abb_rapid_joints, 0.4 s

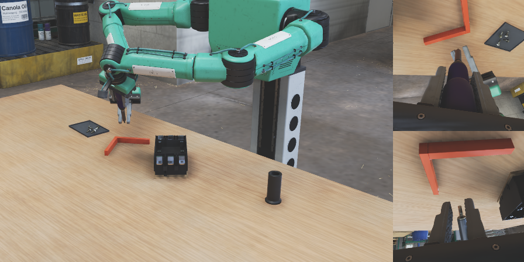R joints 86 65 -115 124 -134 28 35, 531 -216 855, 48 48 -74, -71 70 -1, 18. L joints 81 2 -82 61 113 -84 69, 595 -152 960, -41 -42 -81, 28 -90 32, 35. Torso joints 619. Camera 1588 1117 1479, -68 -63 -37, -68 73 1
T_ROB_R: MoveAbsJ [86.5,65.2,-115.5,123.6,-133.8,28.5,35.4], vmax, fine, tool0;
T_ROB_R: g_MoveTo 17.8;
T_ROB_L: MoveAbsJ [80.9,1.7,-81.7,61.1,113.0,-83.9,69.4], vmax, fine, tool0;
T_ROB_L: g_MoveTo 34.5;
Set_torso [619.3];

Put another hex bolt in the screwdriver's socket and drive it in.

T_ROB_R: MoveAbsJ [86.9,65.8,-115.6,124.1,-133.4,28.6,34.9], vmax, fine, tool0;
T_ROB_R: g_MoveTo 14.4;
T_ROB_L: MoveAbsJ [81.2,1.8,-81.5,61.1,113.2,-84.3,69.4], vmax, fine, tool0;
T_ROB_L: g_MoveTo 0.4;
